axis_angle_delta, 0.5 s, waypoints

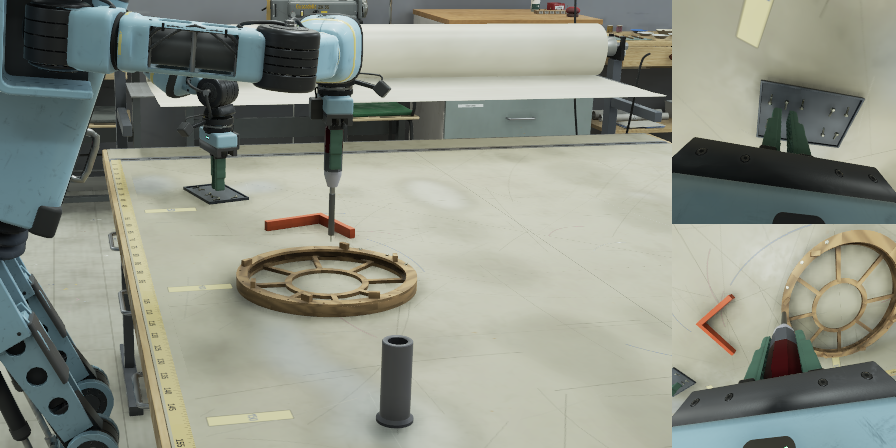R 517 -62 186, 0 0 -100, -9 -100 0, 32. L 376 398 34, 0 1 -100, -21 98 1, 9. Base. Camera 29 -1913 620, 25 93 -28, 97 -25 2

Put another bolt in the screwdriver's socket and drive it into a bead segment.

right position: -0.1 0.2 -0.3; gripper: 0.0
left position: 0.0 0.1 -0.6; rotation: 0.00 0.00 1.00 2.2; gripper: 1.0
